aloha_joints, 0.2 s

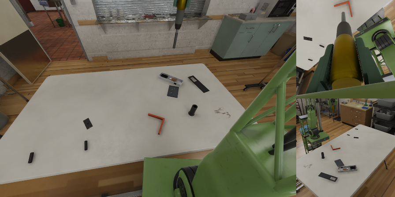R joints -9 1 93 4 93 29, 544 94 668, -13 6 -99, -34 -94 -1, 34. Torso joints 587. Base. Head 2 48. Camera 19 197 747, 67 2 -74, 3 -100 0
[-0.158, 0.023, 1.620, 0.068, 1.625, 0.502, 0.33, 0.587, 0.000, 0.000, 0.000, 0.034, 0.836]

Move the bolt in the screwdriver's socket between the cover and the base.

[-0.157, 0.023, 1.619, 0.068, 1.625, 0.503, 0.00, 0.587, 0.000, 0.000, 0.000, 0.034, 0.836]
